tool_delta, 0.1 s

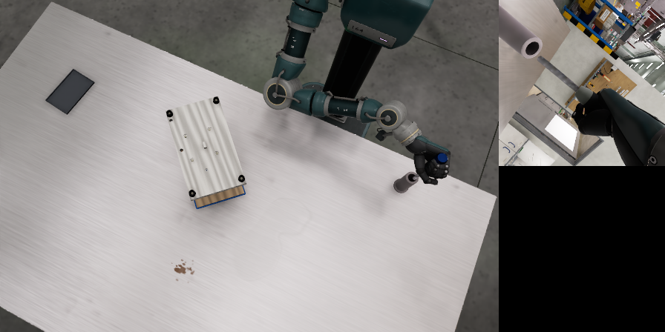R 495 1066 285, 5 9 -100, 99 15 6, 0, tips 35 65 102, 20 39 66, 5 37 66, -9 34 62, -22 33 57. Base. Camera 1310, 1 95 31, 100 -1 0

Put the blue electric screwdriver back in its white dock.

R508502496500500500500t500501499i500506492m499509495r498509495l500506491 B500500500
